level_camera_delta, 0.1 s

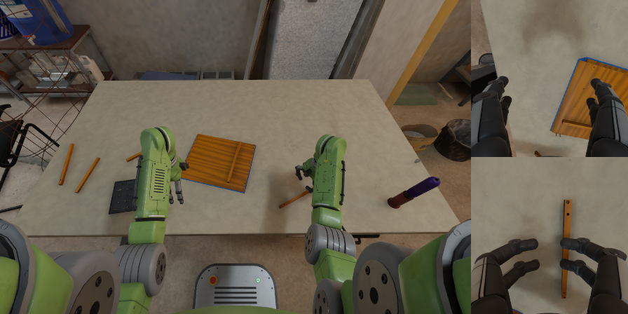R 307 764 382, -1 100 1, 46 1 -89, 30, tips 18 -23 130, 18 23 130, -18 23 131, -18 -23 131. L -215 679 338, 0 100 0, 0 0 100, 126, tips 18 74 147, 18 -74 147, -18 -74 147, -18 74 147. Base. Head 0 56. Camera 1559, 0 83 56, 100 0 0

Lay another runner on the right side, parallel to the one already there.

R511515478499500500500t500500500i500500500m500499500r500501500 L500500501i500500500m500500500r500500500 B500500500
